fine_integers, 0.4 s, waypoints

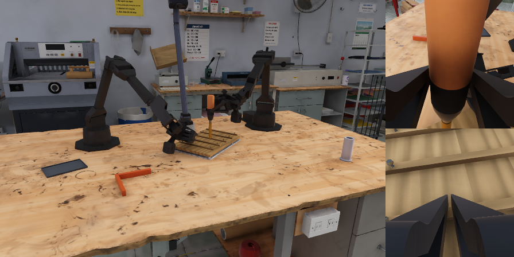R 284 -64 803, -38 66 -65, 86 51 0, 3. L 360 -8 961, 17 -94 -30, -98 -18 -1, 30. Camera 1417 -471 1230, -90 33 -29, 34 94 1
28437,-6431,80286,-11593,-20281,-5380,270,36009,-840,96080,15795,-13244,11642,2977

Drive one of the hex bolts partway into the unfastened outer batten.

28435,-6442,80287,-11584,-20293,-5370,270,35893,-702,95709,15701,-13319,11752,1976
